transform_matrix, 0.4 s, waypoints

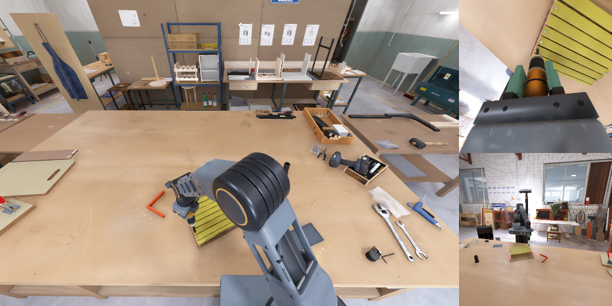R 390 345 995, 7 14 -99, 90 -44 0, 35. Base. Camera 25 167 1620, 76 1 -65, 1 -100 0
matrix: 0.435 0.897 0.074 0.390 0.885 -0.441 0.145 0.345 0.163 0.002 -0.987 0.995; gripper: 0.035
base: 0.000 0.000 0.000

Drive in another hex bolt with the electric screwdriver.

matrix: 0.436 0.897 0.078 0.390 0.885 -0.443 0.146 0.345 0.165 0.006 -0.986 0.996; gripper: 0.024
